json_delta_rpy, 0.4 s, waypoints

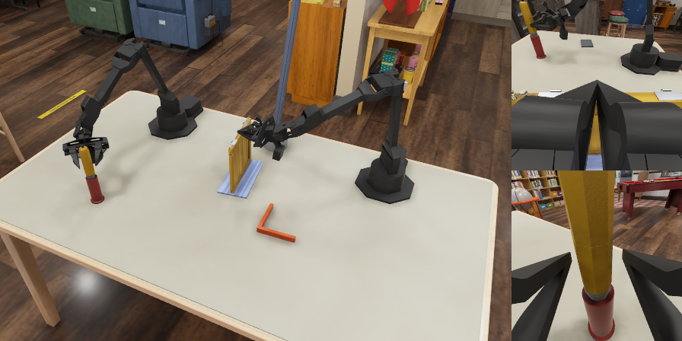R 584 -447 912, 72 66 -21, 67 -74 -1, 50. L 271 -22 978, 6 -95 -31, -100 -6 0, 0. Camera 1441 582 1843, -71 -33 -62, -43 90 0

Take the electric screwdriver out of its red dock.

{"right": {"position": {"x": 5.2, "y": 4.1, "z": -1.0}, "rotation": {"roll": 0.0, "pitch": 0.0, "yaw": -0.2}, "grip": 0.80}, "left": {"position": {"x": 0.0, "y": 0.0, "z": -0.1}, "rotation": {"roll": 0.1, "pitch": 0.1, "yaw": 0.0}}}
